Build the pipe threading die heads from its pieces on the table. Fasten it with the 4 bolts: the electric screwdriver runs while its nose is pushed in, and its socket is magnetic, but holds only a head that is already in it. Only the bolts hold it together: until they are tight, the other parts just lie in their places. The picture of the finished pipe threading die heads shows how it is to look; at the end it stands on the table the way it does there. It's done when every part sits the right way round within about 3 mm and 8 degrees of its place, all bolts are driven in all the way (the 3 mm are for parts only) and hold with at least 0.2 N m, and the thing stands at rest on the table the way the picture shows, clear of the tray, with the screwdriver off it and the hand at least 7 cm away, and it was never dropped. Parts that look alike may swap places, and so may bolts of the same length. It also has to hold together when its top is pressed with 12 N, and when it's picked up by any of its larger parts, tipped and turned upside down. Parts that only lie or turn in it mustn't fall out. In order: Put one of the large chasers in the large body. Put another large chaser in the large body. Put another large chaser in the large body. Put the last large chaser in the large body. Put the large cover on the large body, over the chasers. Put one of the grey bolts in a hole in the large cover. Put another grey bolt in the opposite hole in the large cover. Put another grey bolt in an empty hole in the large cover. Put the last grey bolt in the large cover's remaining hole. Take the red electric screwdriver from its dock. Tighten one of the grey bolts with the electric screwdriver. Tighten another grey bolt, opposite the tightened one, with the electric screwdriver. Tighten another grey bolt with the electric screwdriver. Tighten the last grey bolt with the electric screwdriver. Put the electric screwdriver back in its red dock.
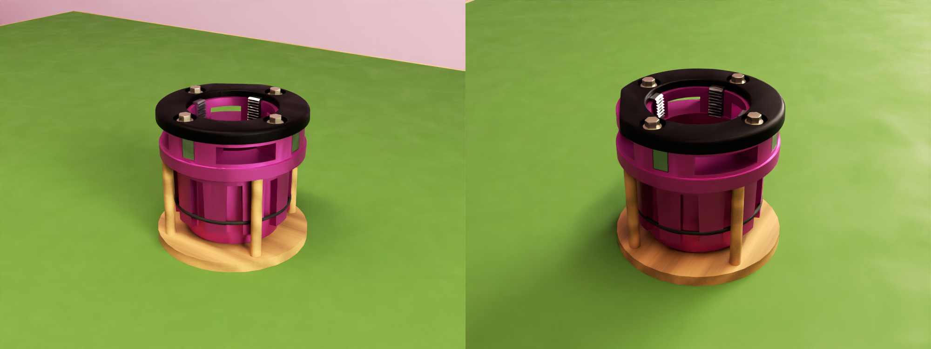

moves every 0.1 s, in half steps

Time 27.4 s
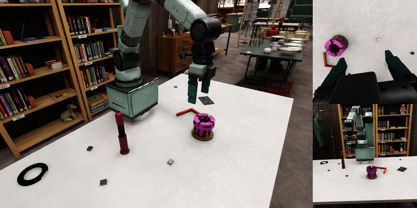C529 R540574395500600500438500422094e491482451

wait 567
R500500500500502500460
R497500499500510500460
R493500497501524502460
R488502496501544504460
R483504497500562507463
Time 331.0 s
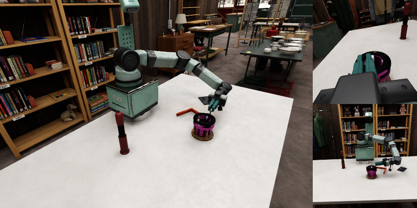C529 R571618444445510417417500555008e540576528

R502504499
R501508497
R502512499
R502512499
R500510500
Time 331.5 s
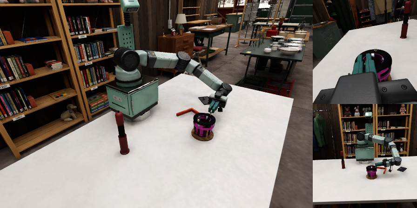C529 R571620443445510417417500556008e540577527

R499508498
R500508500
R500508500
R500510500
R500510500
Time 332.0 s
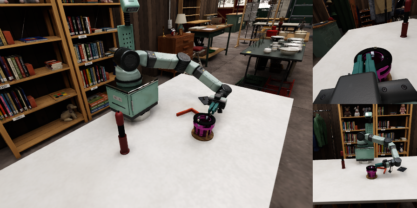C529 R571622443445510417417500555008e540579526

R500510500
R500508500
R500506500
hold
R500500500
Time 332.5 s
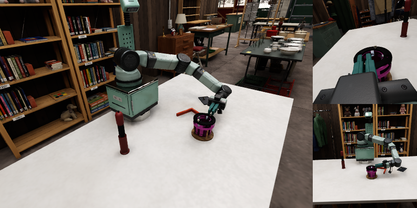C529 R571623443445509417417500556008e540580526

hold
hold
hold
hold
hold
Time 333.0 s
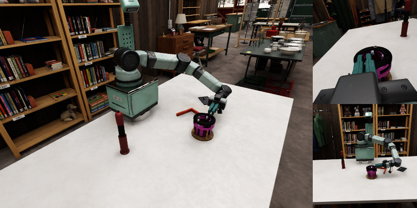C529 R571623443445510417417500555008e540579526

hold
R500500500500500500514
R500500500500500500510
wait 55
R500496500
R500490500
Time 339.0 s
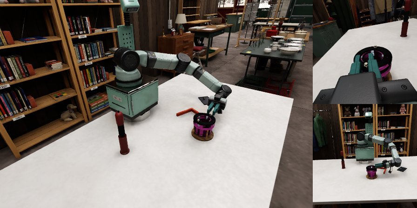C529 R571623443445510417417500556018e540579526

R500478500
R501468502502500499500
R508464531524490503500
R516464568552476509500
R524472597571460520500
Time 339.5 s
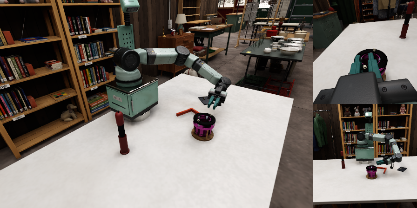C529 R573616450451523416413489548018e538565534

R525482606575452534500
R523490612574444542500
R520496609569440543500
R520502609565436543500
R519506605561434541500
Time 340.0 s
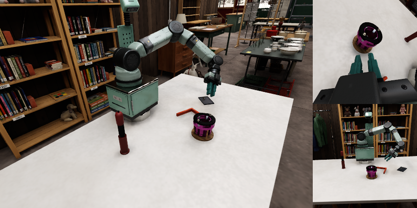C529 R578613477476562425418446482018e528531541

R518510603557432539500
R517512602553430537500
R516520600549428535500
R514526597548426533500
R512532598550424532500
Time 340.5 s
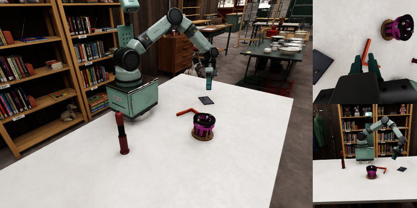C529 R583617503492586450469451419018e525514532

R512538598548422528500
R510546594545426525500
R509558590543428522500
R508566577538436518500
R505574566532444515500
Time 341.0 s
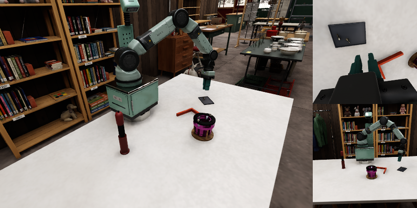C529 R585630527494598482536486408018e532516520

R505572547524460511500
R502568532517474508500
R502554518509486503500
R499544510504492502500
R501528504
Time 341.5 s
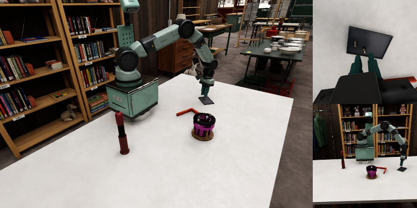C529 R586645535491599493556500417018e540528516

R500516500
hold
hold
R500500500
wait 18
R500504500
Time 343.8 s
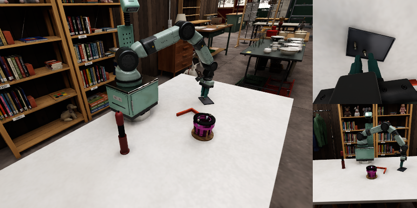C529 R586647535491599493556500417018e540529517

R502510499
R503516501
R503520501
R501522502
R498520501
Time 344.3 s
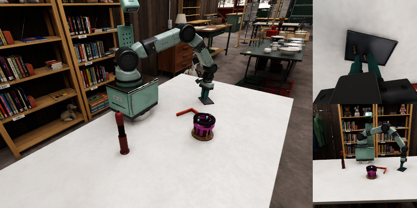C529 R586652535491599493556500417018e541532517

R500516500
R500510500
R500506500
hold
R500500500500498500482
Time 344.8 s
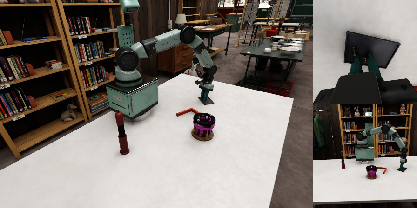C529 R586653535491599493556500417018e542534517

hold
hold
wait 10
R500498500
R500494500
R500488500
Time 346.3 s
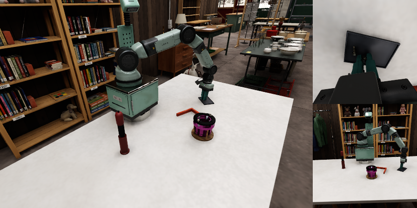C529 R586653535491599493557500418011e542534517

R500486500
R500486500
R500490500
R499500496
R499510491
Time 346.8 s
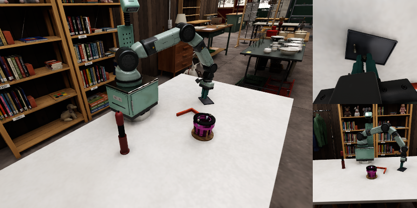C529 R586650535491599493557500418011e541532517

R499514488502500499500
R501512490
R501506494
hold
hold
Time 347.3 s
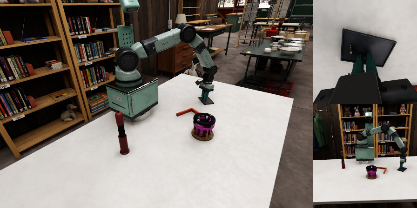C529 R586653533491599494557500418011e542533516

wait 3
R500502500
R500504500
R500506500
R502506499
hold
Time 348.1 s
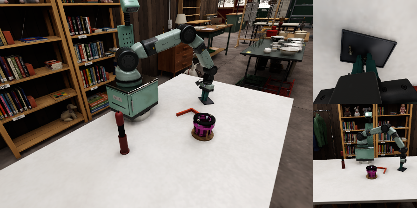C529 R586653533491599494557500418011e542534516

R500500500
hold
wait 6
R500500500500500500515
R500500500500500500507
hold
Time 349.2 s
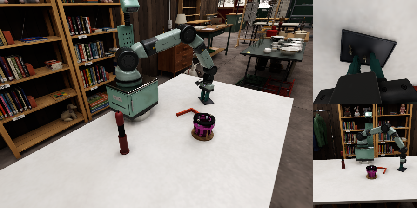C529 R586653533491599494557500418022e542533516

hold
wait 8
R500498500
R499494498
R499486498500500500497
R502476499500500500507
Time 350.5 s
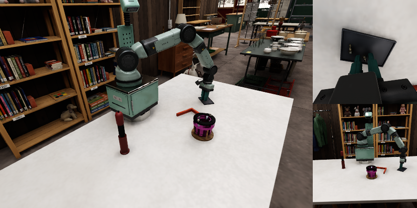C529 R586652533491599494557500418018e542532515

R505472504501500497500
R513474508504500492500
R518482512509500489500
R520492513509502489500
R514500510506502491500
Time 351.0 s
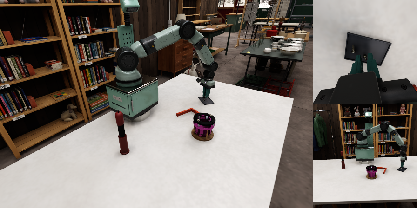C529 R590647535498600499557500418015e540528514

R507504507504500495500
R502504503
hold
hold
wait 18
R500502500
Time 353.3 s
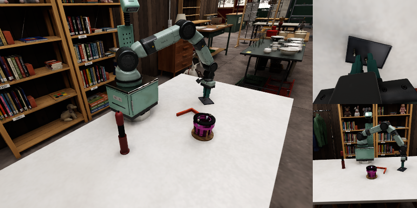C529 R591647536500600501557500418015e541528514

R501508502
R501514502
R500520500500498500500
R500522500
R500520500
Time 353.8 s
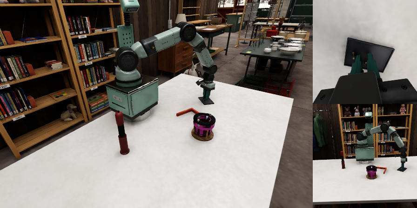C529 R591652536500600501557500418015e542531514

R500518500
R500514500
R500508500
hold
R500500500500500500485
hold
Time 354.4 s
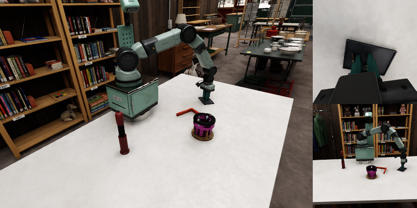C529 R591654536500600501557500418015e542533514

hold
hold
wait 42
R500496500
R500486500
R500466500
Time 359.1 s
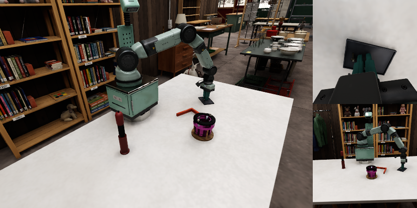C529 R591653536500600501557500418008e542532514

R501446497
R499426484506496501500
R498414465512492507500
R497408445518490509500
R492414431524488511500
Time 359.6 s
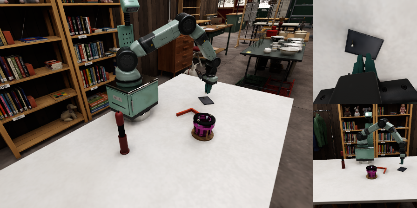C529 R590634530497600508561508421008e539518503

R491424417528484510500
R490434408533482510500
R488444402536482507500
R485452397539484505500
R483460391542484498500
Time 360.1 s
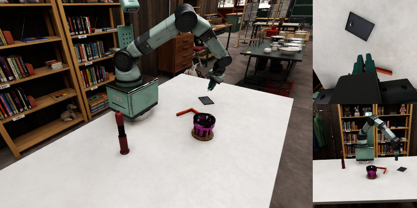C529 R587618506488593534570532437008e534511468

R481466395543484496500
R480472391544486490500
R480478391545486485500
R480484391544488480500
R479486389544490476500
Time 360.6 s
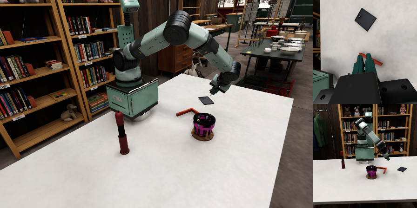C529 R582611478491575566582543462008e521519434

R477490393542494470500
R474494392542496465500
R474498395540498462500
R473504393539500457500
R472510399535502455500
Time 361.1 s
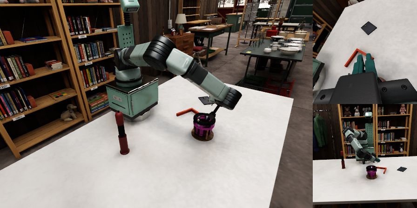C529 R575610450508547588594525478008e502539409

R473516408530504459500
R475524418526506463500
R482528440520506472500
R488528460514506481500
R495526477508504490500
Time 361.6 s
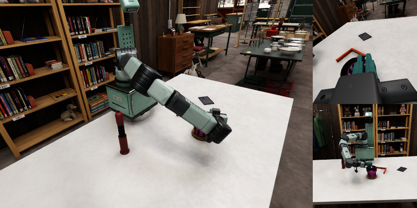C529 R569615432523524594597502476008e491560401

R497518492504502495500
R499512498
R500506500
hold
hold
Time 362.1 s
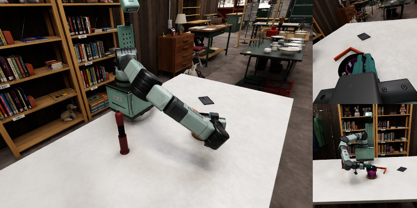C529 R569618431524521595597500475008e490563401

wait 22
R498502501
R497506499
R497510499
R497510499
R500510500
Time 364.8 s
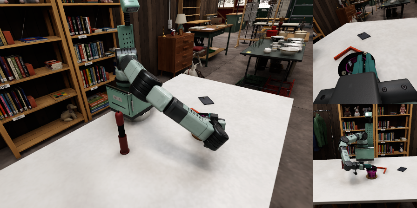C529 R568620431524521595597500475008e490564401

R500510500
R501510502
R500508500
R500510500
R500510500
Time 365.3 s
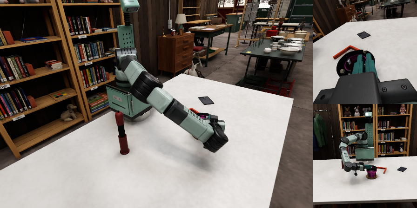C529 R569622431524521595597500475008e491566401

R500510500
R500510500
R499508498
R500500500
hold
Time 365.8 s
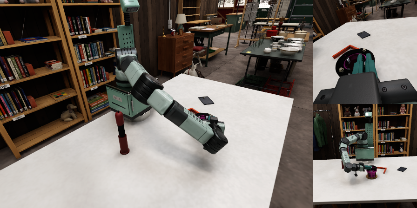C529 R569623431524521595597500476008e491567402

hold
hold
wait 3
R499500498500500500514
R499500498500500500510
hold
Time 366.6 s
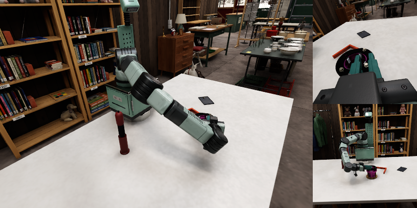C529 R569623431524521595597500475019e491567401

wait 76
R500498500
R500494500
R500484500500500500497
R500472500
R503462512493494497500
